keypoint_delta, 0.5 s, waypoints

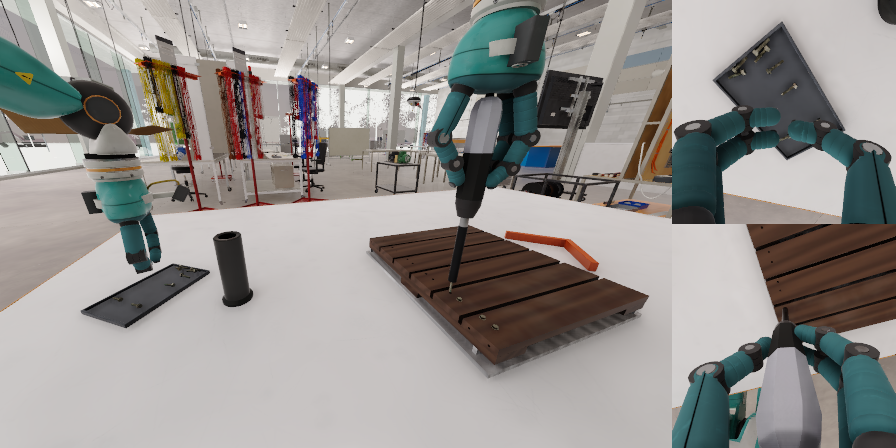R 163 35 274, 0 100 1, 100 0 8, 18, tips 0 -18 145, 12 18 146, -12 18 146. L -317 196 331, 0 100 0, 58 0 -82, 7, tips 0 12 129, 12 -11 131, -12 -11 131. Base. Head -4 20. Camera 245, 0 34 94, 100 0 0

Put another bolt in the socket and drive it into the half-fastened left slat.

R500503499515501500485501498t500528486i500476489m500476489 L500500500498500503503500495t500500500i500500500m500500500 E501500
